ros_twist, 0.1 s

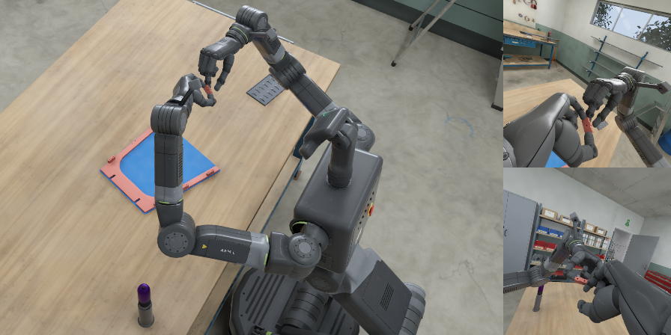R 463 -14 504, -14 65 -75, 45 72 54, 8, tips 15 31 124, 15 63 126, 7 44 74, -10 40 66, -21 40 60. L 458 15 508, -45 -73 -52, -84 54 -4, 13, tips 17 -27 106, 17 -67 107, 6 -45 63, -10 -43 56, -22 -42 51. Base. Camera 11 979 1631, 17 -57 -80, -89 -44 12

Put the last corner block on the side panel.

right_twist: {linear: {x: 0.000, y: 0.000, z: 0.000}, angular: {x: 0.00, y: 0.00, z: 0.00}}
right_gripper: {position: 0.008}
right_thumb: {thumb_x: 0.000, thumb_y: 0.000, thumb_z: 0.000}
right_index: {index_x: 0.000, index_y: 0.000, index_z: 0.000}
right_middle: {middle_x: 0.000, middle_y: 0.000, middle_z: 0.000}
right_ring: {ring_x: 0.000, ring_y: 0.000, ring_z: 0.000}
right_little: {little_x: 0.000, little_y: 0.000, little_z: 0.000}
left_twist: {linear: {x: 0.000, y: 0.000, z: 0.000}, angular: {x: 0.01, y: -0.01, z: -0.04}}
left_gripper: {position: 0.000}
left_thumb: {thumb_x: 0.000, thumb_y: 0.000, thumb_z: 0.000}
left_index: {index_x: 0.000, index_y: 0.000, index_z: 0.000}
left_middle: {middle_x: 0.000, middle_y: 0.000, middle_z: 0.000}
left_ring: {ring_x: 0.000, ring_y: 0.000, ring_z: 0.000}
left_little: {little_x: 0.000, little_y: 0.000, little_z: 0.000}
cmd_vel: {linear: {x: 0.026, y: 0.139}, angular: {z: 0.00}}
